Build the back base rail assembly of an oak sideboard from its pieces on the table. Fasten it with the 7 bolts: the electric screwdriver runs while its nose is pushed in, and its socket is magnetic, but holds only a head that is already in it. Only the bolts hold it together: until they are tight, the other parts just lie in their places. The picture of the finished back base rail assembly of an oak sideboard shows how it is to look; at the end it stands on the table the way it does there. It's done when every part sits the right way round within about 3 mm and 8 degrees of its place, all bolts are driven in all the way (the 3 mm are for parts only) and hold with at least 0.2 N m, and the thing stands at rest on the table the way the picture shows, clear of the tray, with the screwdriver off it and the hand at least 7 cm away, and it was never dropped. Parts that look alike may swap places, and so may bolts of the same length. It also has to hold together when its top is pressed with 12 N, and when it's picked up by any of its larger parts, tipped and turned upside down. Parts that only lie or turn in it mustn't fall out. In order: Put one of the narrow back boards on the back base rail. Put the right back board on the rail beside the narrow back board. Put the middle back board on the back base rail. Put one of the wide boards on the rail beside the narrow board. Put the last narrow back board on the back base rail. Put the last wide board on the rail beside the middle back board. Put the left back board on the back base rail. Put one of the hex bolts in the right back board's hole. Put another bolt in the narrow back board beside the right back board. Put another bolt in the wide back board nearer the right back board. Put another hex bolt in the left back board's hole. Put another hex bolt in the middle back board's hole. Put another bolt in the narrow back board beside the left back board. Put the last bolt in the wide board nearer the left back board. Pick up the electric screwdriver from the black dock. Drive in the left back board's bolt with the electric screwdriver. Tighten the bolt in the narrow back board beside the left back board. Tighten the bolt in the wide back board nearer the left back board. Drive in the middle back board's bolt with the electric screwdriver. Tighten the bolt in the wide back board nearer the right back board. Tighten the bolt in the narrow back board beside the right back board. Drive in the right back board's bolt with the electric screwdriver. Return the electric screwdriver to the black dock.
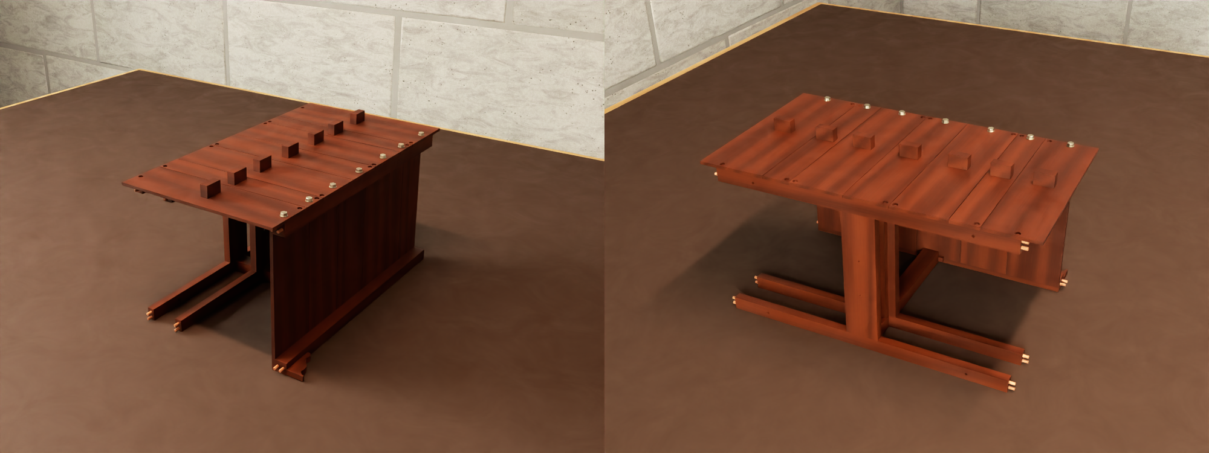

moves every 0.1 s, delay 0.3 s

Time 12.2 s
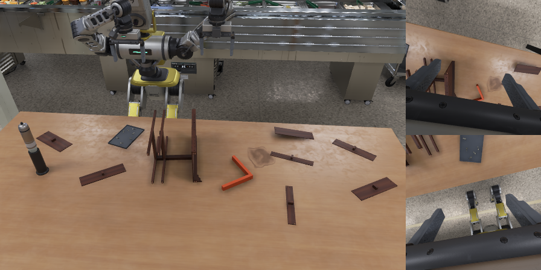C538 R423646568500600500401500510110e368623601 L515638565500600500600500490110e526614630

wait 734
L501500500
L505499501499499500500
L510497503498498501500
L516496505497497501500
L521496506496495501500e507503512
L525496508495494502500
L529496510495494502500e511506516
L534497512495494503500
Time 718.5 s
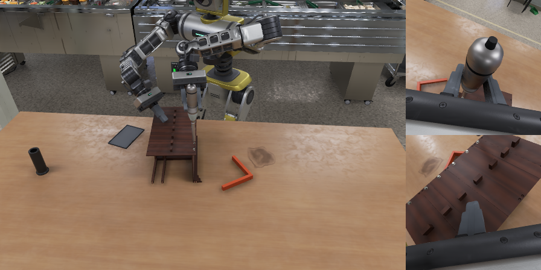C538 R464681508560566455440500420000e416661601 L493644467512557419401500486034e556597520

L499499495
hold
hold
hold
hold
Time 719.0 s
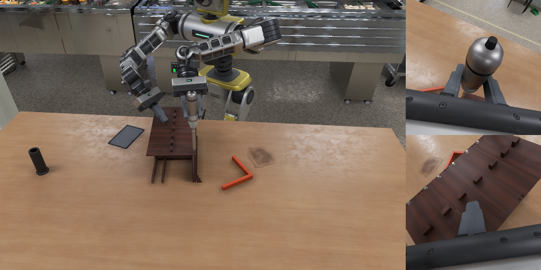C538 R464681507560566455440500420000e416661601 L493644459512557419401500486034e556599519

hold
hold
L500500500
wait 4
L500501503
L500504507
L499505507
L499506504
L499506501
L500505500
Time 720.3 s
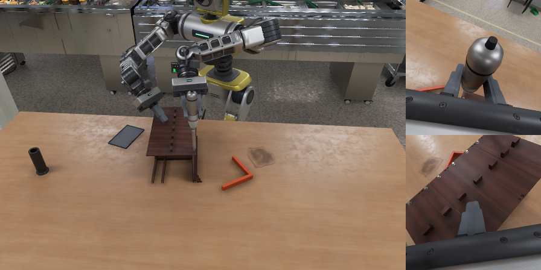C538 R464681507560566455440500420000e416661601 L493645461512557419401500486034e556599519

L500505499e501507497
L500508499
hold
L500506499
hold
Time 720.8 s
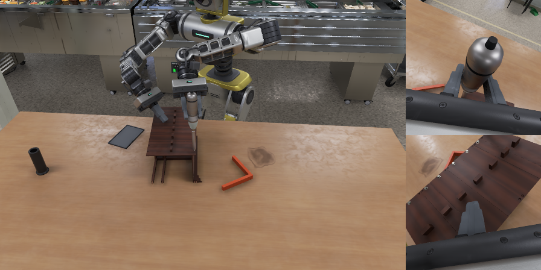C538 R464681508560566454440499420000e416661601 L493647462512557418401500486034e556601518

hold
hold
hold
hold
hold
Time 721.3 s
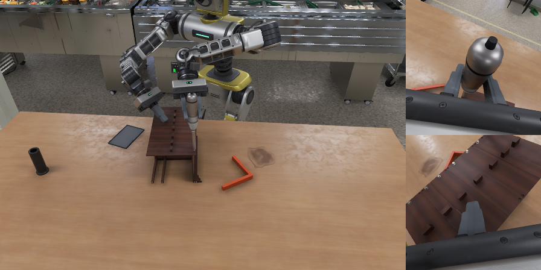C538 R464681508560566455440499420000e416661601 L493647462512556418401500486034e556601518

hold
hold
hold
hold
hold
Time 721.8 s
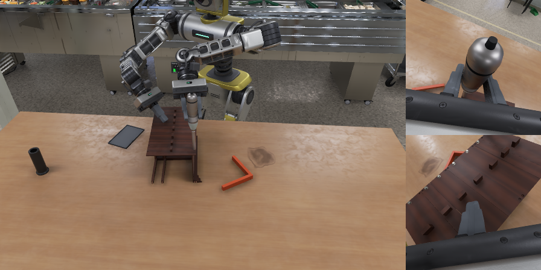C538 R464681508560566455440499420000e416661601 L493647462512557418401500486034e556601518

hold
L499506499
hold
hold
L500505499
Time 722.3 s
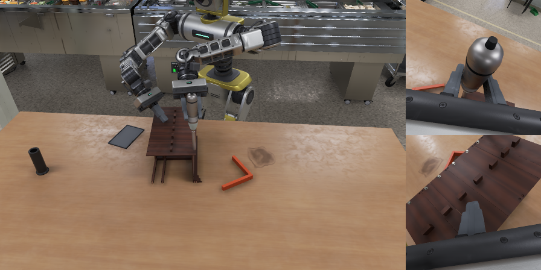C538 R464681508560566455440500420000e416661601 L493648462512557418401500486034e556601518

hold
hold
L500506499
hold
hold
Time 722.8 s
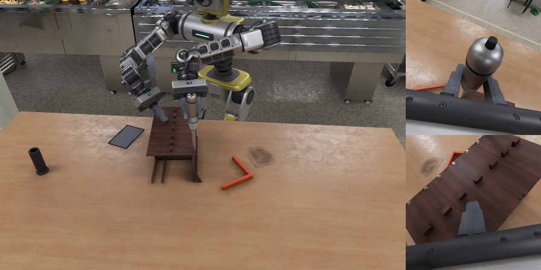C538 R464681508560566455440500420000e416661601 L493648462512556418401501486034e556601518

hold
hold
L500506499
hold
hold
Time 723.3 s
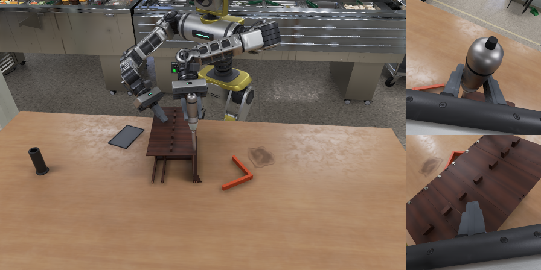C538 R464681508560566455440500420000e416661601 L493648462512556418401500486034e556601518

hold
hold
L500506499
hold
hold
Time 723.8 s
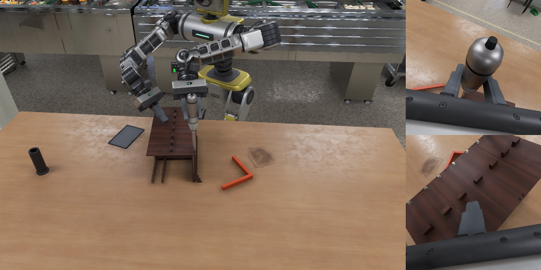C538 R464681508560566455440500420000e416661601 L493648462512556418401500486034e556602518

L500506499
hold
hold
hold
L500506499
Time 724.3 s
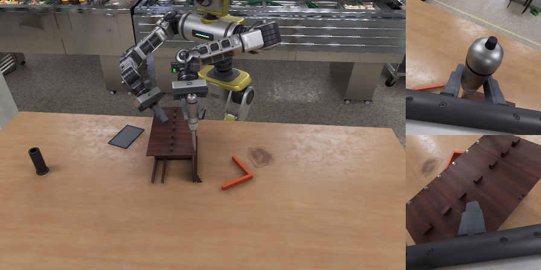C538 R464681508560566455440499420000e416661601 L493648462512556418401500486034e556602518

hold
L499506499
hold
L500506499
hold
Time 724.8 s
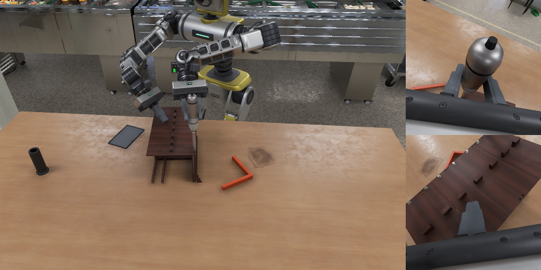C538 R464681508560566455440500420000e416661601 L493648462512556418401500486034e556602518

hold
hold
hold
hold
hold
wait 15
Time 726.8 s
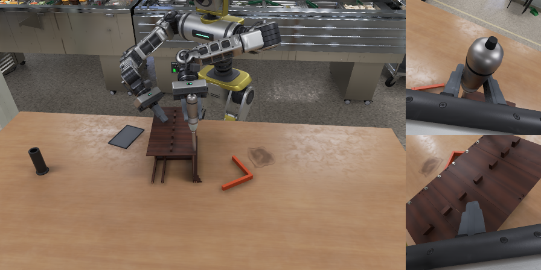C538 R464681508560566455440499420000e416661601 L493648462512556418401500486034e556602518

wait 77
L500504499
L500499499
L500494499
L500490499
L499484500
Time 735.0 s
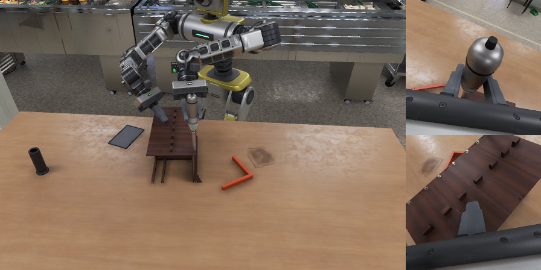C538 R464681508560566455440500420000e416661601 L493648462512556418401500486034e556601518

L499485501
R500505500 L499490499
R500498500 L501490496
R499491501 L503489492500502500500
R500483501 L506489485500503500500
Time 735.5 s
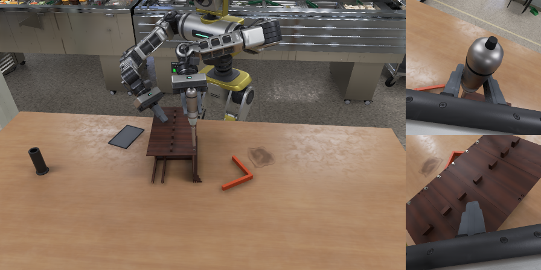C538 R464681507560566455440500420000e416661601 L493642461512557419401500486034e557600519

R500481500 L509489477499505500500
R501482499 L511490469499507500500
R501483500 L512491464500507500500
R501487500 L511491467500507501500
R500491500 L508492473500506501500
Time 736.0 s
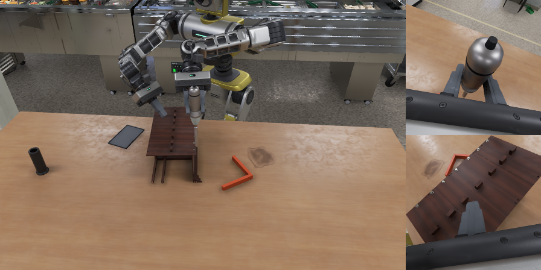C538 R464674507559567455440500420000e416657600 L497637451506557418400501493034e562601519

L507494481499504500500
R500499500 L504497489
L502498496500501500500
hold
hold
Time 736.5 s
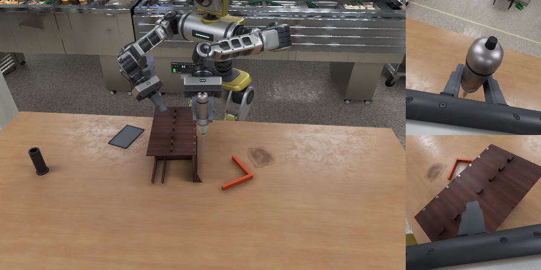C538 R464669507559567455440500420000e416655599 L501633438498557418400500502034e566603518

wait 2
R500500501 L499499501 B499500498
R496500503 L493499501500501500500 B497500488
R488500506500502500500 L481499503499503500500 B493500472
R479500511500505500500 L466499506499505500500 B489500456
R474500515500506500500 L459498510500506500500 B486501444
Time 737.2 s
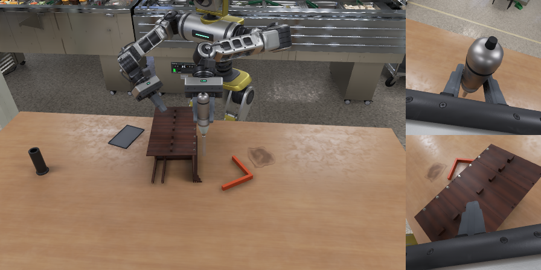C538 R464669508559567455440500420000e415655601 L500633438497557418400500503034e564603517

R477499516500506500500 L462498511500506500500e473496503 B483501436
R483499513500505500500 L471499510500505500500 B482501432
R490500510500503500500 L482498509499503500500 B483501432
B484501437
R502500497500499500500 L504500497 B486501445
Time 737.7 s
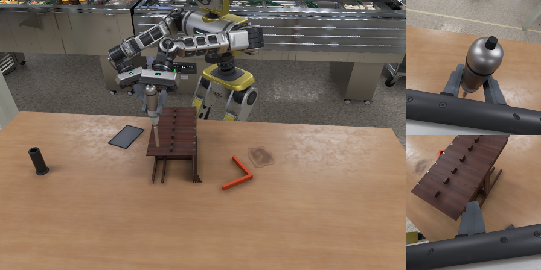C538 R436669534544567440419500441000e412657639 L451634456474558422405500532034e532603518

R508499491500497500500e501495491 L515499491500498500500 B489501457
R513500484500496500500 L524499485500496500500 B493500472
R517501479500495500500 L532500479500494500500 B497500487
R516500479500495500500 L532500479500494500500 B505500490
R509500488 L519500488 B516500479
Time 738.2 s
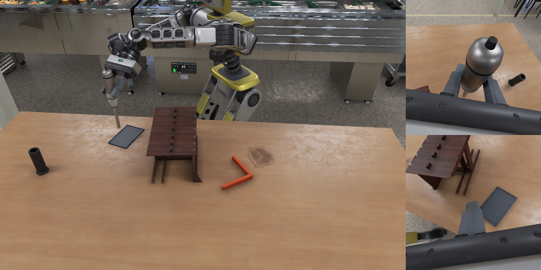C538 R424669558532567433409500458000e421656662 L423633479459557429414501550034e518603521

R496501503500501500500 L493500503500501500500 B528499461
R485502517500504500500 L471500518500504500500 B537498446
R483501522500505500500 L466500525500506500500e475496513 B543497437
R488500519500505500500 L474499522500505500500 B546497434
R494499512 L486498514499503500500 B545498435
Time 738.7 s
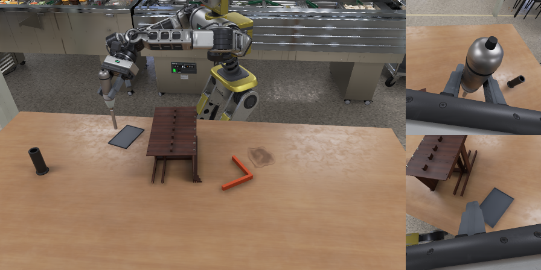C538 R413669559527567431407500463000e415655666 L408633480455557431416500555034e499603517

R499500504 B540498441
R503499496500499500500 L505498496500500500500 B533498451
R506499488500497500500 L514497486500497501500 B523499465
R508499479500495500500 L522498475500495501500 B512500482
R511499473500494500500 L527498467500494500500
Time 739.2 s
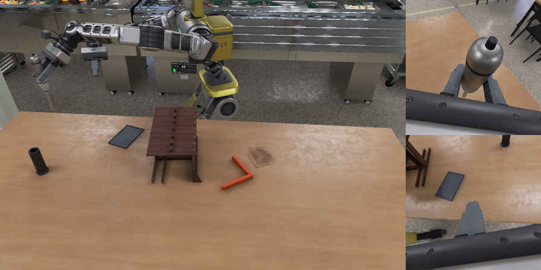C538 R373670587506567426400500492000e404656687 L345634513437557447436501577034e446603522

R511498474500494501500 L526498467501494500500
R507499483500496500500 L518499478500496500500
R502500492 L508500491
R500501498500500500500 L502499498500499500500
hold
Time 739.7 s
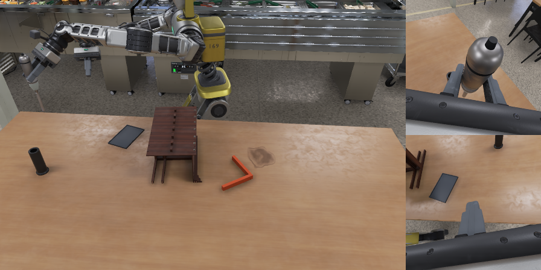C538 R371669580510567426401500487000e402655678 L346633505440557445432500574034e449604514

R501500499 L502499499
hold
hold
hold
hold
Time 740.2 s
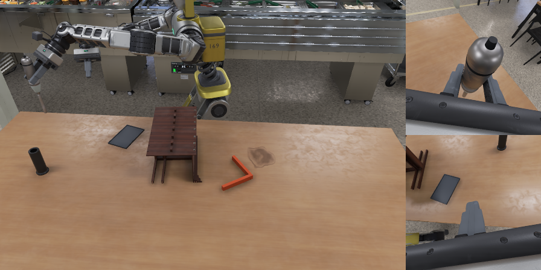C538 R371670579510567426401500486000e402655677 L348634503440557444432500573034e450604514

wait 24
L498502500
L495506500
L489512500
L484517501
L479523502
L477526501
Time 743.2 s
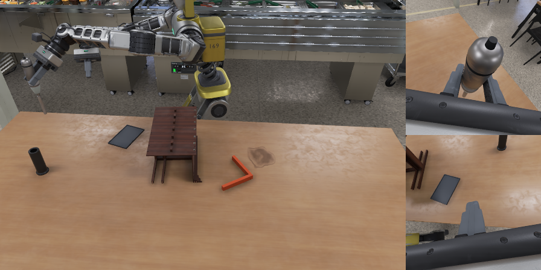C538 R371670579510567426401500486000e402655678 L346636503440557444432500573034e448605515

L479523501
L482518502499500500500
L488512502
L493508501
L497503500
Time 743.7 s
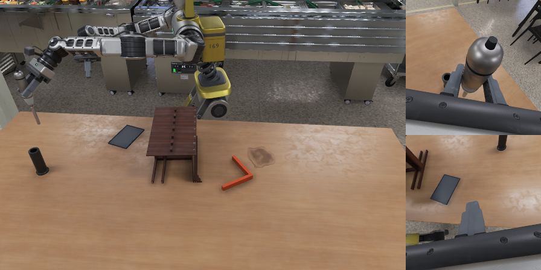C538 R371670579510567426401500486000e402655678 L335648503440557444432500573034e437612521

hold
hold
hold
hold
hold
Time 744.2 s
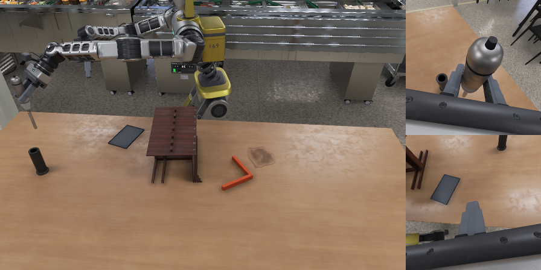C538 R371670579510567426401500486000e402655678 L332652504441557443432501573034e435614523

hold
L500499500
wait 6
L501499498
L503499493
L504500485
L506501478
L507502474e508501491
L506500473500499501500
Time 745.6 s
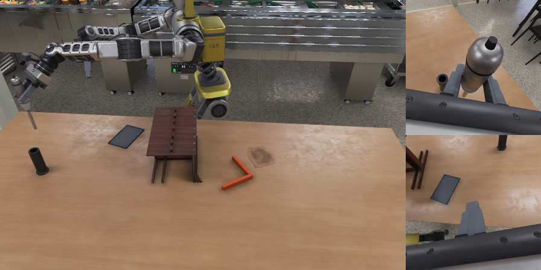C538 R371670579510567426401500486000e402655678 L332652501441557443432501573034e436614521

L506499473
L506501474500500500500
L506503475
L505504480
L504508487
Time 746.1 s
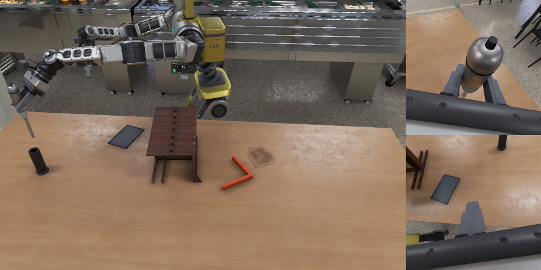C538 R371670579510567426401500486000e402655678 L336653487441557443431500572034e441616517

L502513495
L501518499
L501522500
L501527500e497508500
L500532500
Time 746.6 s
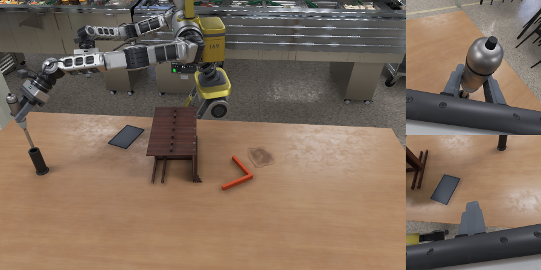C538 R371670579510567426401500486000e402655677 L338658479441557443431501572034e442619514

L500533500
L500533501
L499528501
L499521501
L501515501
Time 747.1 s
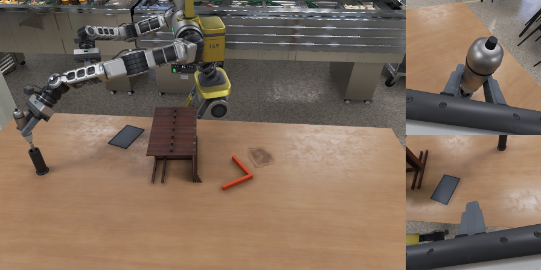C538 R371670579510567426401500486000e402655678 L338675479441557443431501572034e440626515

L501510500
L501506500
hold
hold
hold
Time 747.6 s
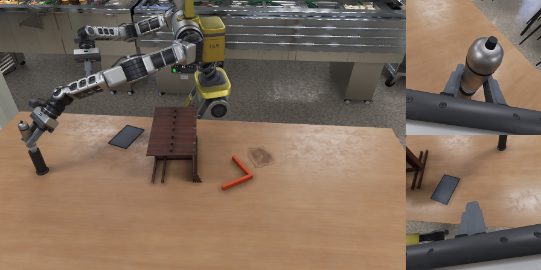C538 R371670579510567426401500486000e402655677 L337685479441557443431501572034e438631516

hold
hold
L500500502501500500520
hold
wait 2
L503499502
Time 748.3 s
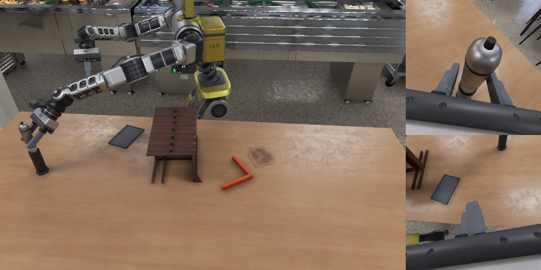C538 R371670579510567426401500486000e402655678 L337685480440557443431500573054e438631516

L508496507
L515494513
L522492518
L523491519
L518492517
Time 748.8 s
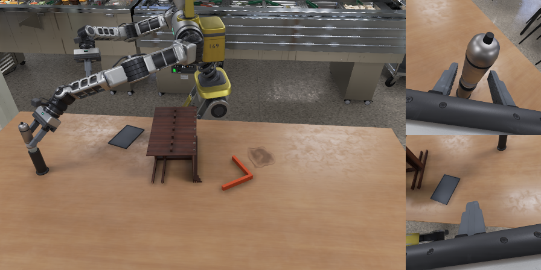C538 R371670579510567426401500486000e402655678 L341684483440557443431500572054e442628513

L511495511
L505499505
hold
hold
hold
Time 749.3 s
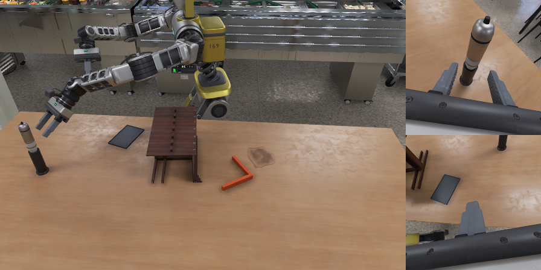C538 R371670579510567426401500486000e402655678 L349680490440557443431500572054e448625508

L500500500
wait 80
R500500500500500500540
R500500500500500500540
R500500500500500500540
R500500500500500500514
hold
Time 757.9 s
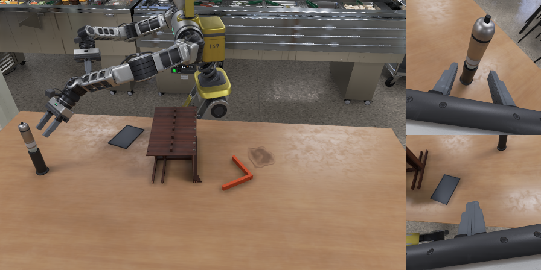C538 R371670579510567426401500486028e402655678 L349680490441557443431500572054e448625508

hold
hold
hold
hold
hold
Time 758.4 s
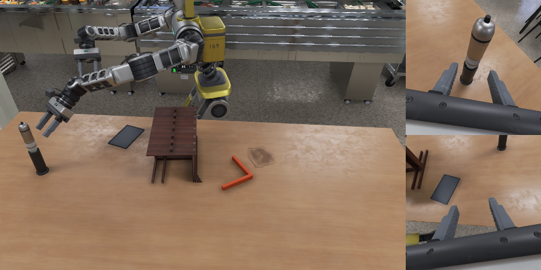C538 R371670579510567426401500486054e402655678 L349680490441557443431500572054e448625508

hold
hold
hold
hold
hold
